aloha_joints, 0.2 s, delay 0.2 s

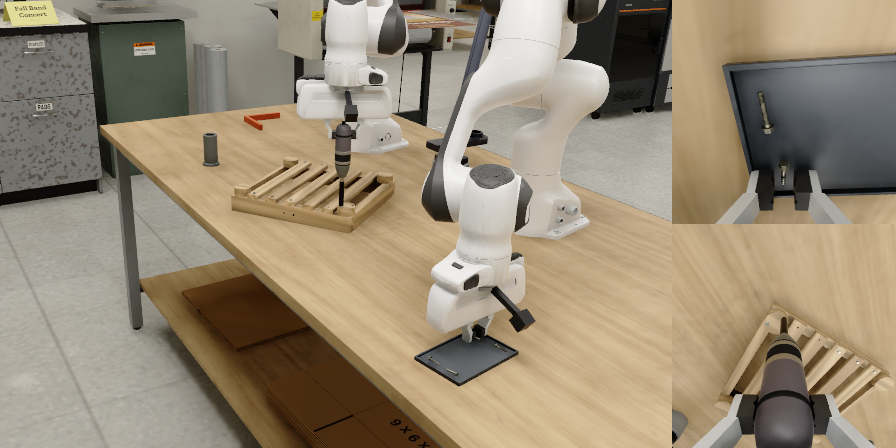R joints 42 28 13 95 -7 57 -9, 465 181 228, 1 1 -100, 92 -40 0, 35. L joints -36 35 0 122 0 23 -121, 511 691 16, -1 0 -100, 100 10 -1, 13. Camera 1286 1488 658, -49 -79 -38, -86 52 3
[-0.626, 0.609, -0.007, 2.138, 0.005, 0.399, -2.108, 0.17, 0.741, 0.493, 0.219, 1.666, -0.127, 0.987, -0.152, 0.43]

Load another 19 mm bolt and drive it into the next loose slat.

[-0.625, 0.609, -0.007, 2.138, 0.005, 0.399, -2.108, 0.08, 0.741, 0.495, 0.219, 1.676, -0.127, 0.970, -0.151, 0.00]
